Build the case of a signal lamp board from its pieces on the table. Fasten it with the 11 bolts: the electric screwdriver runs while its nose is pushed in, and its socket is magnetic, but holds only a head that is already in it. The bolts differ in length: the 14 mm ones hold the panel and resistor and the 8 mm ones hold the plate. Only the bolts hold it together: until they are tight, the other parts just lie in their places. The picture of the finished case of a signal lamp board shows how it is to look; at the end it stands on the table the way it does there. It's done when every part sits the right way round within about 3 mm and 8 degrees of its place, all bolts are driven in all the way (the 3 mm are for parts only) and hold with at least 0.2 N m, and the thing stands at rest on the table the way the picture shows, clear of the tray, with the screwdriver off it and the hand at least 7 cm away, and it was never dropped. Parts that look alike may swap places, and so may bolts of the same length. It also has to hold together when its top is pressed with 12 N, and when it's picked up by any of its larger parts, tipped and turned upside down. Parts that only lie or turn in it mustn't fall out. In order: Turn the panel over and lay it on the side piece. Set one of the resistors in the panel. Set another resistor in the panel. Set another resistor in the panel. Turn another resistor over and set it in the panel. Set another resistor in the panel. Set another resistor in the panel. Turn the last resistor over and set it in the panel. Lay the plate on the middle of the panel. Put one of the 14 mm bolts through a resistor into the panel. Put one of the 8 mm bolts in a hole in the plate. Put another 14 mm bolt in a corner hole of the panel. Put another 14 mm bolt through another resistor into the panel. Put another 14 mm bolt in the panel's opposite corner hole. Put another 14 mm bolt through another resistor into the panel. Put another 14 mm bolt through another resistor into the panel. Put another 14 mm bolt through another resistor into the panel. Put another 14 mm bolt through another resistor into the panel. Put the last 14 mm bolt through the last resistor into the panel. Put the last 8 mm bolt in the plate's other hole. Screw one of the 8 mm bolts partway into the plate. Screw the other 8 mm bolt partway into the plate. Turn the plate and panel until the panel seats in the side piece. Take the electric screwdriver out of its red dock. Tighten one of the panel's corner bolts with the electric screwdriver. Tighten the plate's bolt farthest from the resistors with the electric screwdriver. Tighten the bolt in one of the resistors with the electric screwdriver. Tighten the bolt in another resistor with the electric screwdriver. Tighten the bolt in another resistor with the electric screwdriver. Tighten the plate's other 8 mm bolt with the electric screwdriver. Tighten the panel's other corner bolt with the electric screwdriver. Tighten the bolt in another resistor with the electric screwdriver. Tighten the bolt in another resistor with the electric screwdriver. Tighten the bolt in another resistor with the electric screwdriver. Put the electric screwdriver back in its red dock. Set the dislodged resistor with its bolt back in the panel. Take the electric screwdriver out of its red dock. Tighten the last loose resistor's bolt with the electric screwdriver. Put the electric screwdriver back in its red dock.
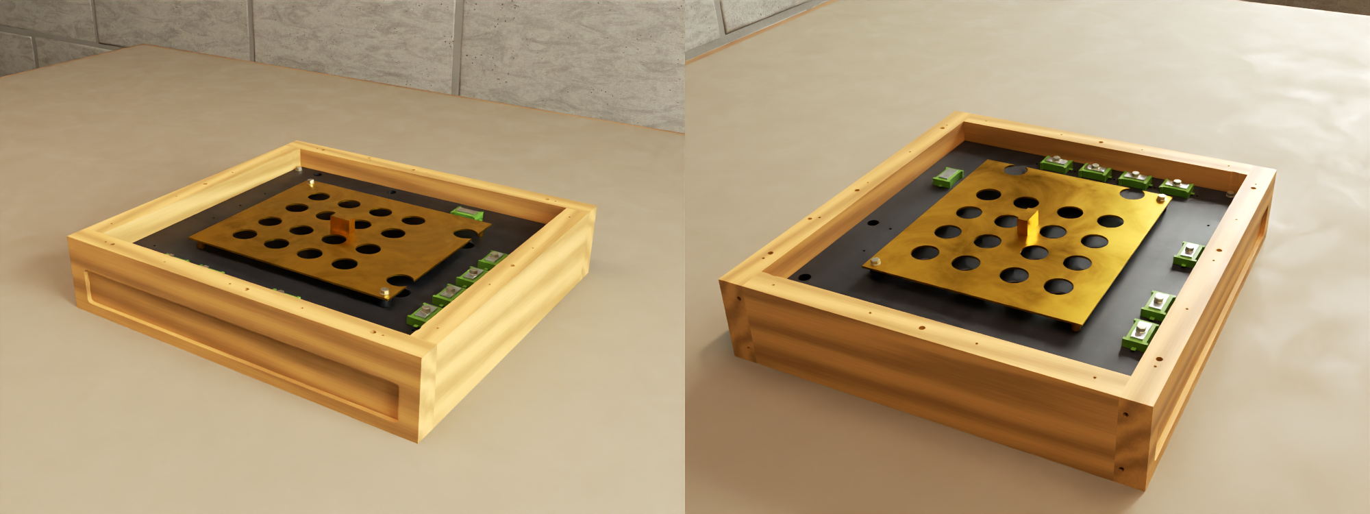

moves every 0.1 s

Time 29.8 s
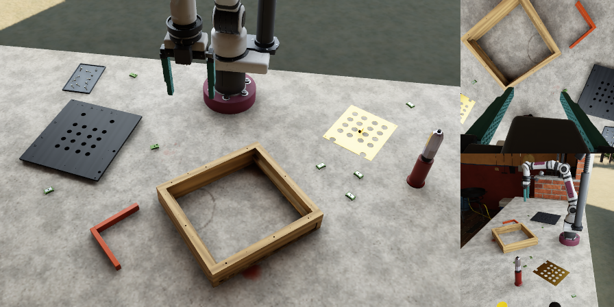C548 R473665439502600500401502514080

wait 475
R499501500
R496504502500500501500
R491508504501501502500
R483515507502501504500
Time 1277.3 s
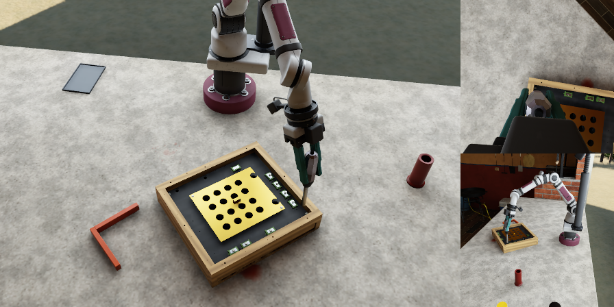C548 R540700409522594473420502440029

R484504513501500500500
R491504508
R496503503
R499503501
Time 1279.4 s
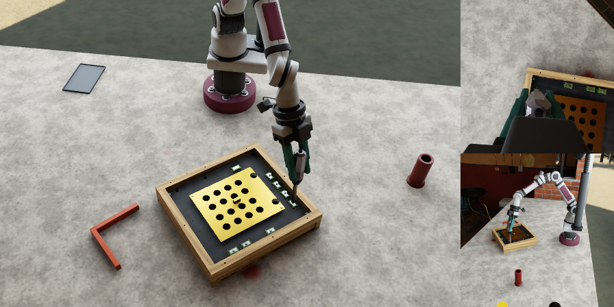C548 R535703413522594474420502441029

R501501499
R500499499
R500499500
hold
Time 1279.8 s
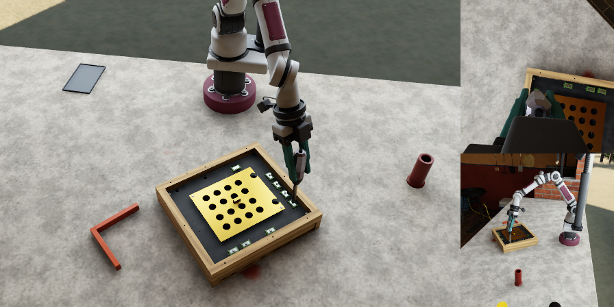C548 R535703413521594474420502441029

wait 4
R500500500
R500502500
R500503500
R500504499
R500505499
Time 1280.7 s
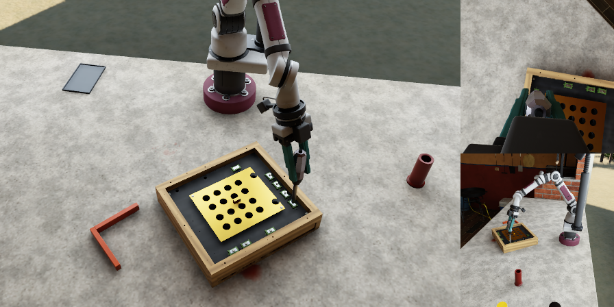C548 R535703413522594474420502441029

hold
hold
R501503500
hold
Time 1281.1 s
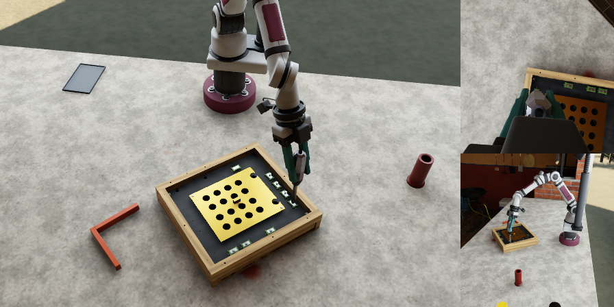C548 R535704413521594474420502441029

hold
hold
hold
R501504500
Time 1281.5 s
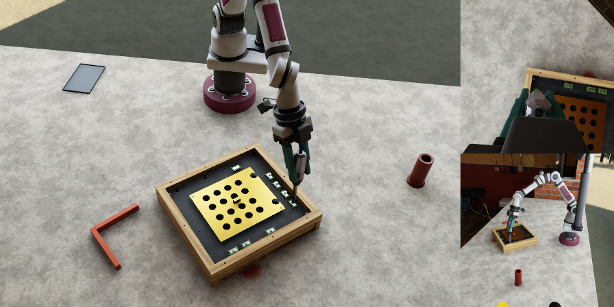C548 R535704413521594474420502441029

hold
hold
hold
hold
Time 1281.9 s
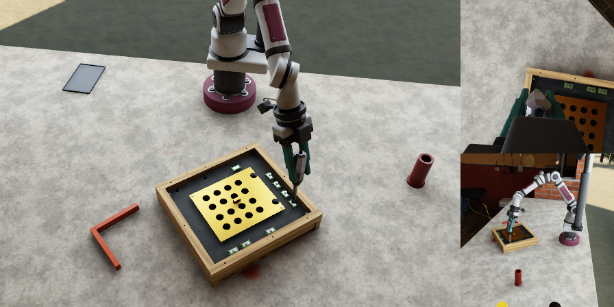C548 R535704413521594474420502441029

hold
hold
hold
hold
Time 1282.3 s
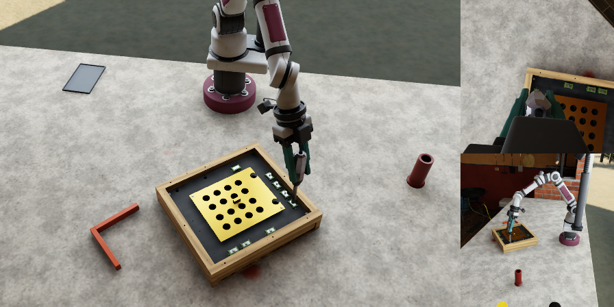C548 R535704413521594474420502441029

R500504499
hold
hold
hold
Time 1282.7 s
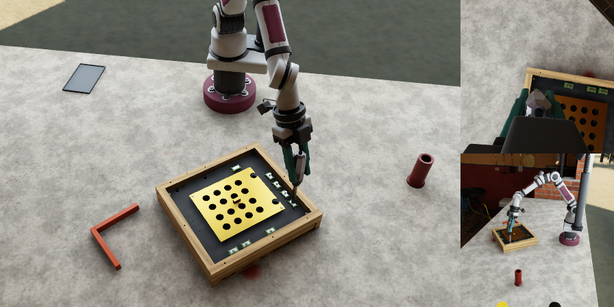C548 R535704413521594474420502441029

hold
R500503500
hold
hold
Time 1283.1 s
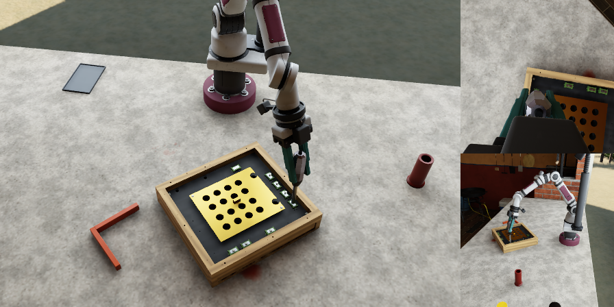C548 R535704413522594474420502441029

hold
hold
R501504500
hold
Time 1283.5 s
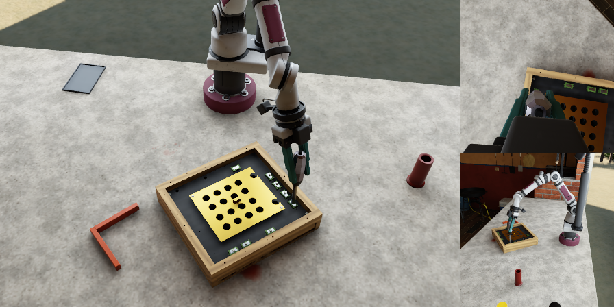C548 R535705413521594474420502441029

hold
hold
hold
hold
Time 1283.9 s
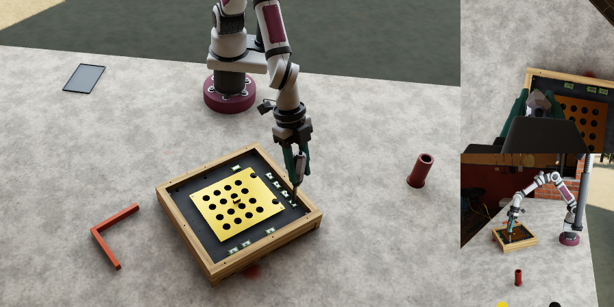C548 R535705413521594474420502441029

hold
hold
R501504499
hold
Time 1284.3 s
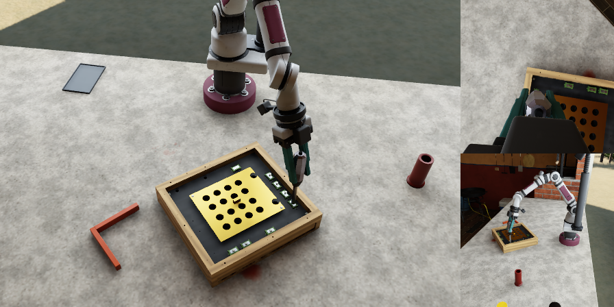C548 R535705413521594474420502441029

hold
hold
hold
hold
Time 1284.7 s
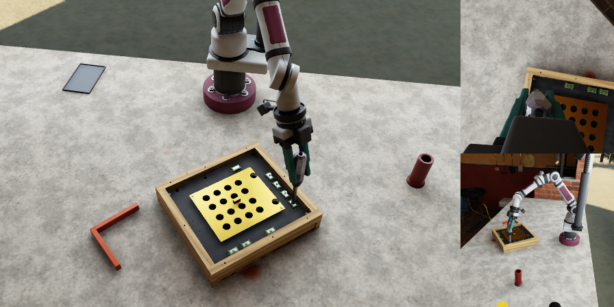C548 R535705413521594475420502440029

hold
R500502500
R500499500
hold
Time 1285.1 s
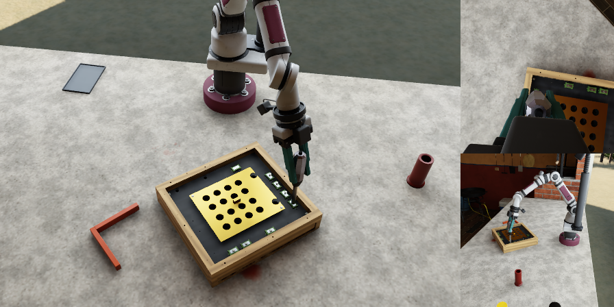C548 R535704413521594474420502441029

R501500500
hold
hold
hold
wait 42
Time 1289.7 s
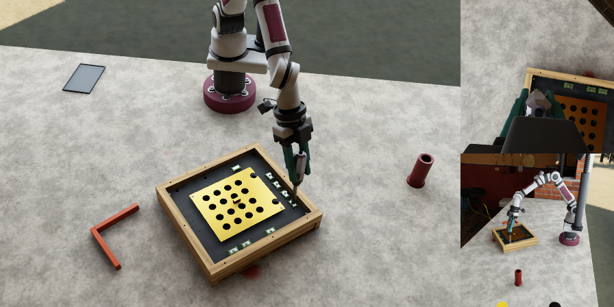C548 R535704413521594474420502441029

hold
hold
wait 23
R500500499
R500498499
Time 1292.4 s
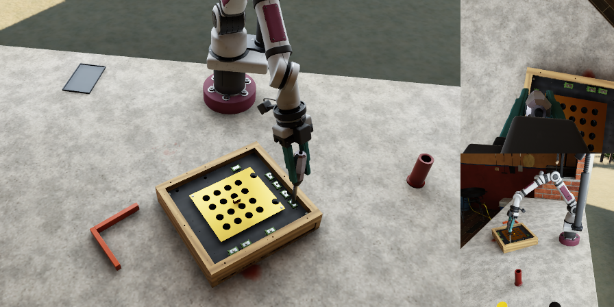C548 R535704413521594474420502441029

R500496500
R501494500
R501490500
R499490503
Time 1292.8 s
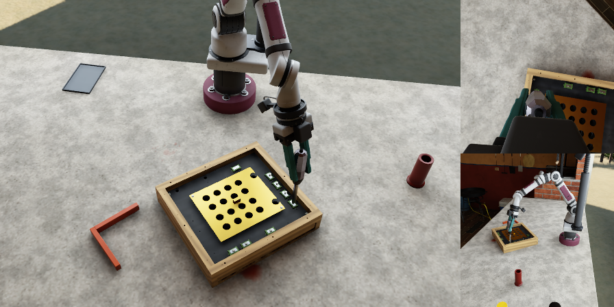C548 R535702413522594474420502441029

R494493511
R489497519
R490500518
R494502513
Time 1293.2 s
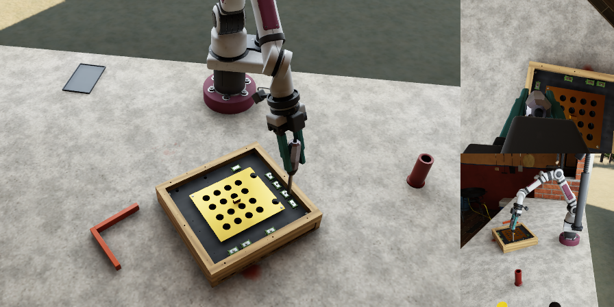C548 R532701419522594473420502441029

R498503507
R499503502
R500502500
R500501499
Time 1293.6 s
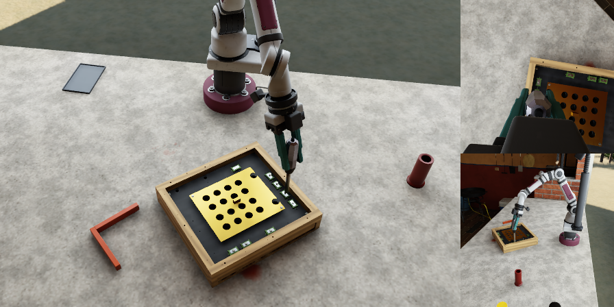C548 R531702421522594474420502441029

R500501499
R499501500
hold
R499502501
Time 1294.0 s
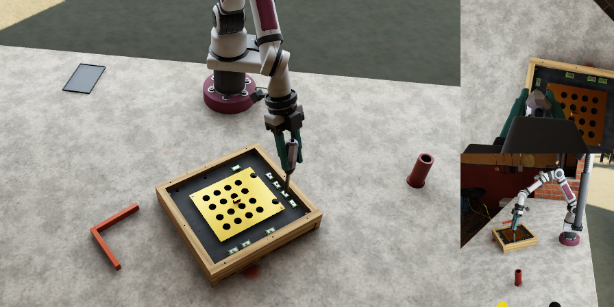C548 R531702420522594474420502441029

R499503500
R500504500
R500504500
R500504500
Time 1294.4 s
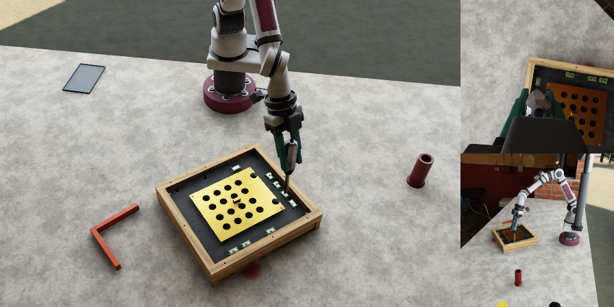C548 R531703421521594474420502441029

hold
hold
hold
R500504501
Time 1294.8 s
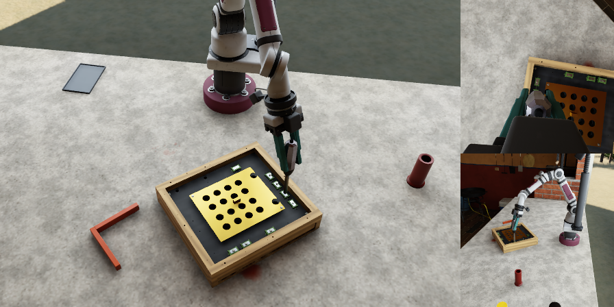C548 R530703420521594473420501441029

hold
R500503501
hold
hold
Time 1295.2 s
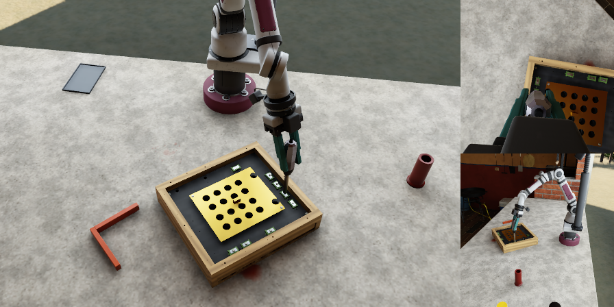C548 R530703421521594474420502441029

R500500500
R500499500
R500499500
hold
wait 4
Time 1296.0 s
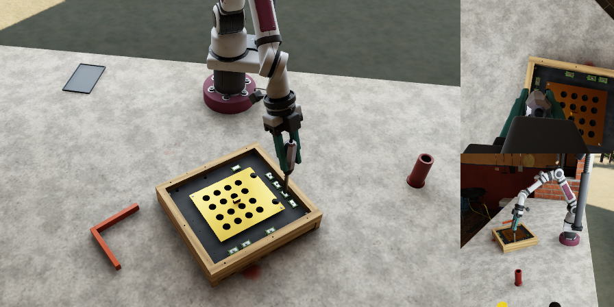C548 R530703421522594474420502441029

R500500500
R500502500
R499503500
R499504500
R500504500
R500504500
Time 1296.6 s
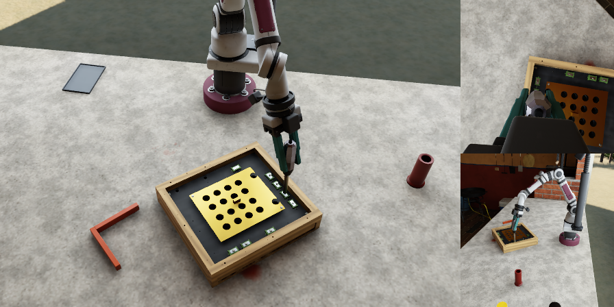C548 R530704421522594474420502441029

hold
hold
hold
R500504500
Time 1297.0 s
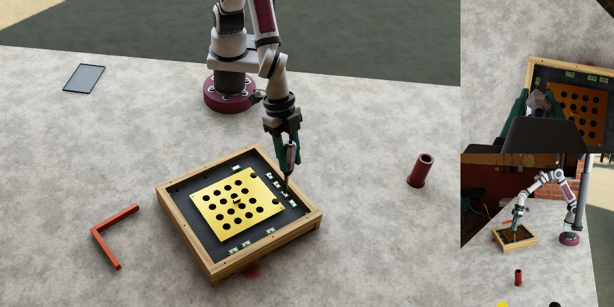C548 R530704421522594474420502441029

hold
hold
hold
hold
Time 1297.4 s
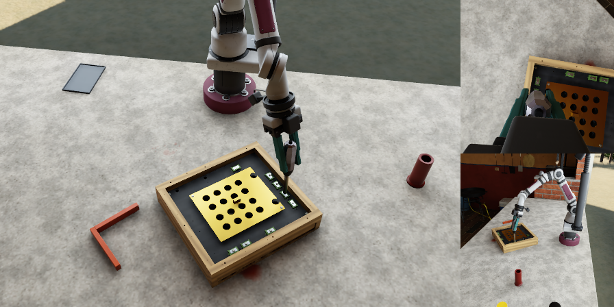C548 R530704421522594474420502441029

R501504501
hold
hold
hold
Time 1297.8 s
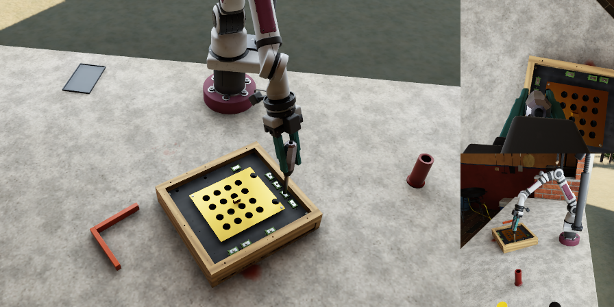C548 R530704421521594474420502441029

hold
hold
hold
R500504500
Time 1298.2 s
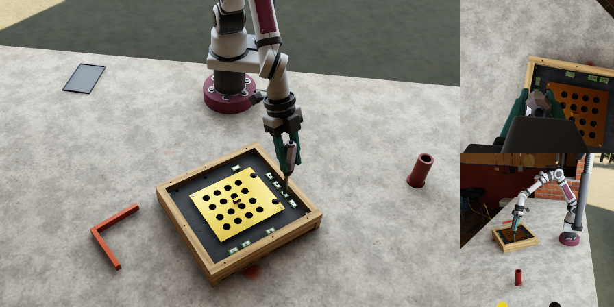C548 R530704421521594474420502441029

hold
hold
hold
hold
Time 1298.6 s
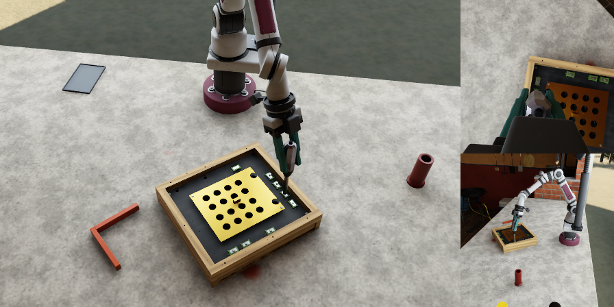C548 R530704421522594474420502441029

hold
hold
hold
R500504500
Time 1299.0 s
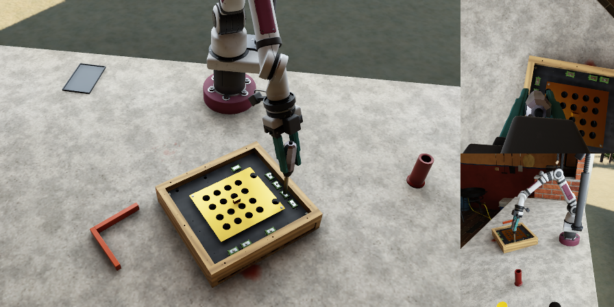C548 R530704421522594474420502441029

hold
hold
hold
hold
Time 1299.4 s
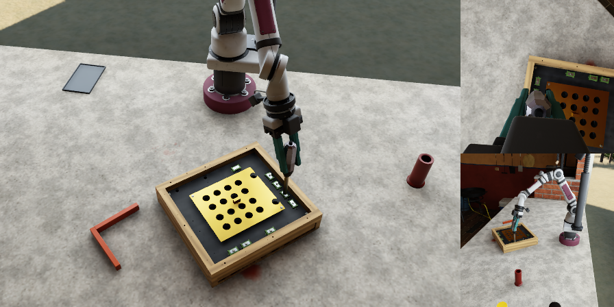C548 R530705421522594474420502441029

R500504500
hold
hold
hold
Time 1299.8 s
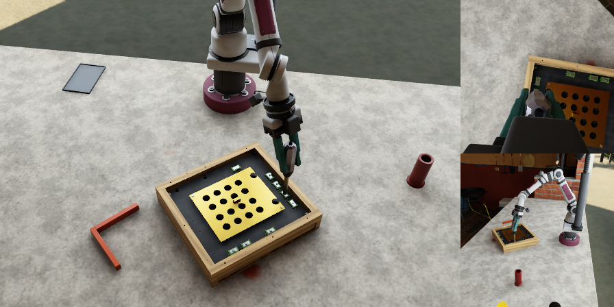C548 R530705421522594474420502441029

hold
hold
hold
hold
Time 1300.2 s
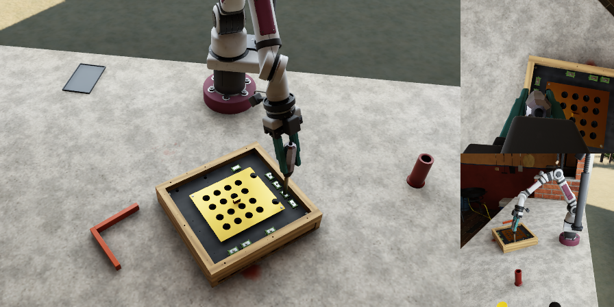C548 R530705421522594474420502441029

hold
hold
hold
hold
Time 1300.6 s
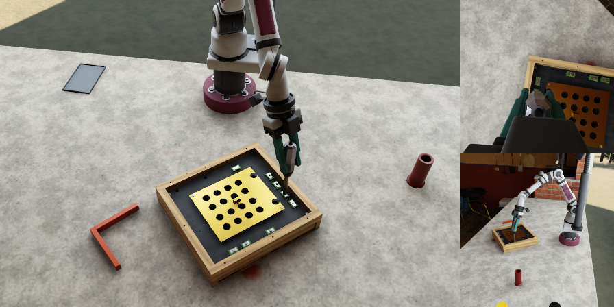C548 R530705421522594474420502440029

R500502500
R500500500
R500499500
hold
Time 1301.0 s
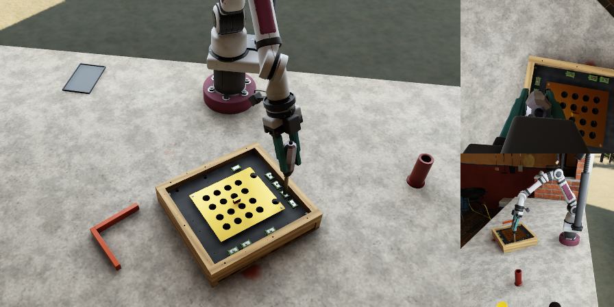C548 R530704421522594474420502441029

hold
hold
hold
hold
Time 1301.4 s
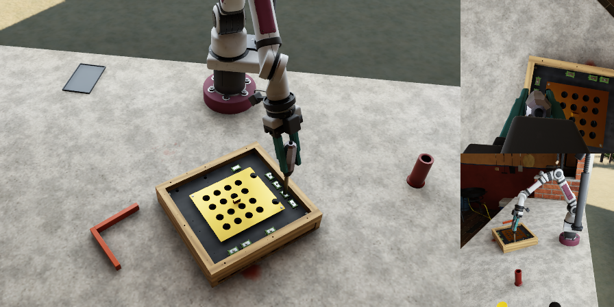C548 R530704421522594474420502441029

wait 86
R500500500
R500498500
R500497500
R500495500
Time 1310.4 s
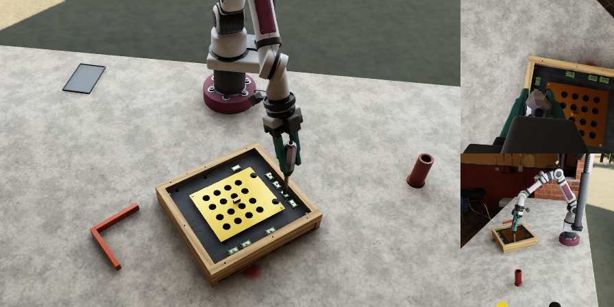C548 R530704421522594474420502441029

R500492500
R499491501
R496493507
R493495514
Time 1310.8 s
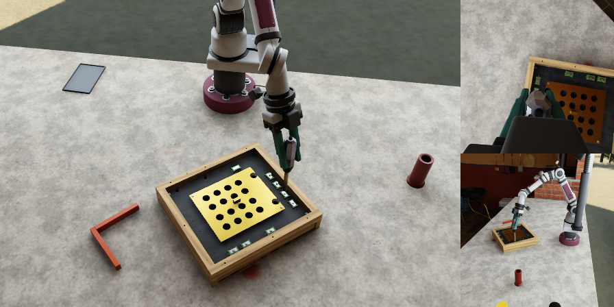C548 R530701422522594474420502441029

R491499517
R490502517
R493503511
R497502504
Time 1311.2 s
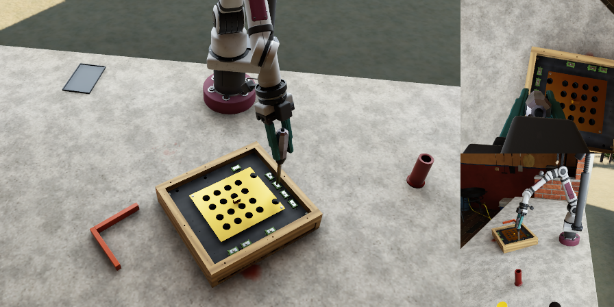C548 R526702428522594474420502441029

R499502501
R500502500
R501502500
R501502500
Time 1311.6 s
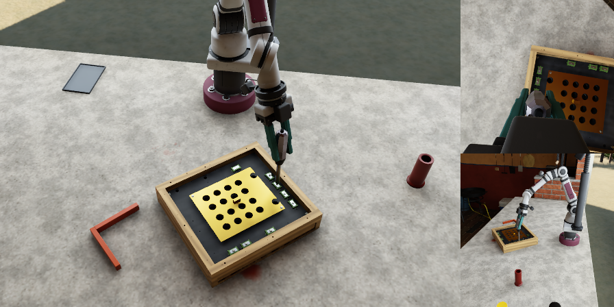C548 R526703428522594474420502441029

R500502501
R500502501
R500503500
R500504500
